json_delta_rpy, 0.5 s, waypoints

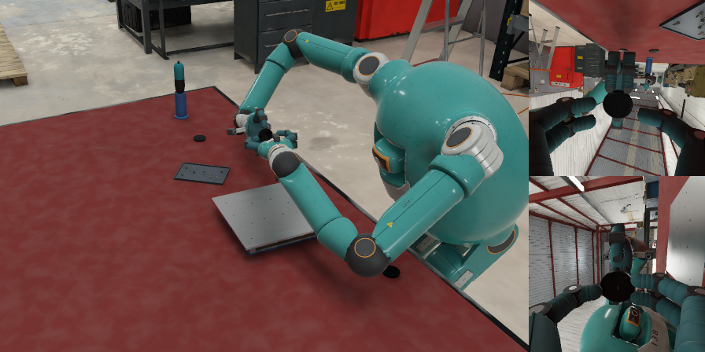R 422 -200 161, 0 97 26, -1 26 -97, 32, tips 0 -26 130, 12 24 130, -12 23 130. L 422 -186 162, -10 -98 -17, 100 -9 -2, 47, tips 0 33 130, 12 -31 130, -12 -32 130. Base. Camera 865 1193 913, -26 -82 -52, -96 29 2

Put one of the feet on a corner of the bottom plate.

{"right": {"position": {"x": -0.1, "y": -0.1, "z": 0.1}, "grip": 0.13, "thumb": {"thumb_x": 0.0, "thumb_y": 8.0, "thumb_z": -5.0}, "index": {"index_x": 0.0, "index_y": -5.8, "index_z": -2.2}, "middle": {"middle_x": 0.0, "middle_y": -5.0, "middle_z": -1.0}}, "left": {"position": {"x": 0.2, "y": -19.6, "z": -2.8}, "rotation": {"roll": -1.1, "pitch": -0.1, "yaw": -1.0}, "thumb": {"thumb_x": 0.0, "thumb_y": 0.1, "thumb_z": -0.1}, "index": {"index_x": 0.0, "index_y": -0.3, "index_z": 0.1}, "middle": {"middle_x": 0.0, "middle_y": -0.3, "middle_z": 0.1}}}
